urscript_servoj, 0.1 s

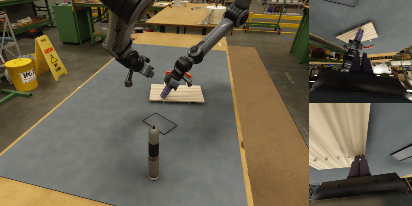R joints 13 10 -75 62 0 -31 33, 329 51 40, 35 35 -87, -71 71 0, 6. L joints 4 62 -50 102 -34 12 4, 302 200 233, 11 -76 -64, 98 0 17, 9. Torso joints 688. Base. Camera -255 855 626, 53 -65 -54, -78 -63 1
servoj([0.2300, 0.1798, -1.3166, 1.0887, 0.0082, -0.5357, 0.5796]) # right
rq_move(239) # right
servoj([0.0710, 1.0799, -0.8755, 1.7789, -0.5865, 0.2088, 0.0718]) # left
rq_move(230) # left
set_torso([0.688])
set_base([0.000, 0.000, 0.0000])

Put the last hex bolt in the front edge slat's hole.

servoj([0.2301, 0.1775, -1.3168, 1.0830, 0.0087, -0.5323, 0.5792]) # right
rq_move(255) # right
rq_move(229) # left
